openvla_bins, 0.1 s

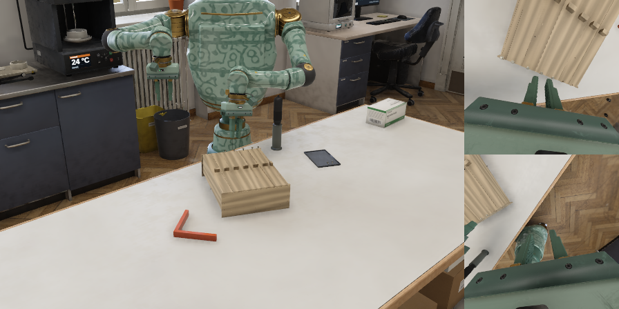R -247 -211 1792, 0 91 41, -100 1 -1, 32. L 12 -73 1827, -6 98 19, -89 4 -46, 15. Base. Camera 834, 0 -91 -41

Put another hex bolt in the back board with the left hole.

128 128 128 128 128 128 74 139 125 130 137 108 138 35 128 128 128
